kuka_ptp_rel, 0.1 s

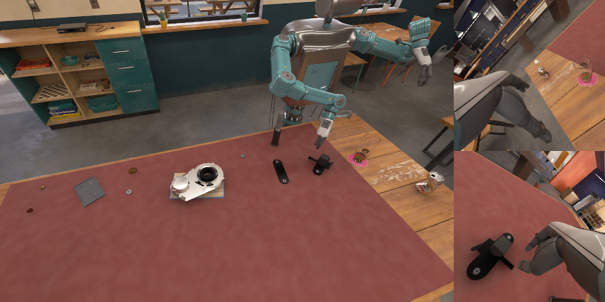R joints 88 29 -105 104 48 -97 130, 497 -177 115, -1 0 -100, 65 -76 0, 13, tips 15 27 124, 16 67 125, 6 43 74. L joints 64 60 -21 133 69 -110 50, 421 295 371, 0 0 -100, -100 0 0, 96, tips 15 12 123, 21 -106 124, 4 -106 125. Torso joints 310. Base. Camera 1108 -850 850, -67 20 -71, 28 96 1

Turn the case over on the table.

R: PTP_REL {A1 -1.14, A2 -0.61, A3 -0.79, A4 -1.41, A5 -0.84, A6 0.85, A7 1.05}
R: GRIP(13.6)
L: PTP_REL {A1 -0.12, A2 0.03, A3 -0.01, A4 0.03, A5 -0.06, A6 0.08, A7 0.00}
